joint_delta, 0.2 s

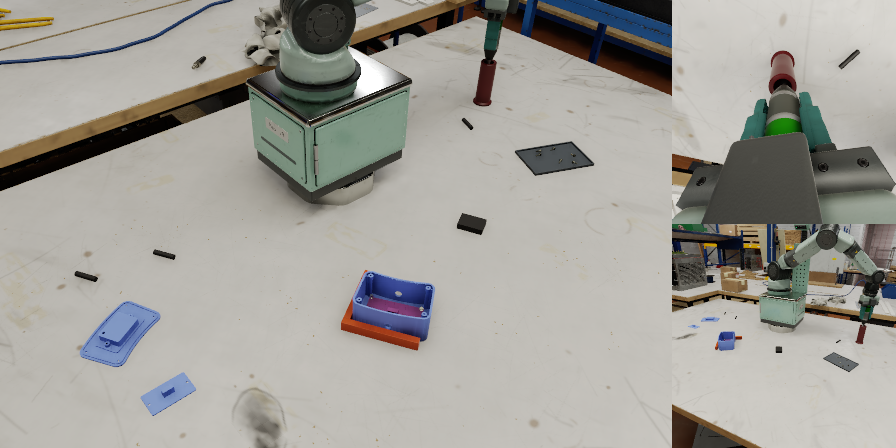R joints -67 54 39 89 -41 51 89, -19 514 168, 0 0 -100, 53 -85 0, 35. Camera 875 -688 816, -59 48 -65, 63 78 0

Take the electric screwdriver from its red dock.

R512456523489535549477465
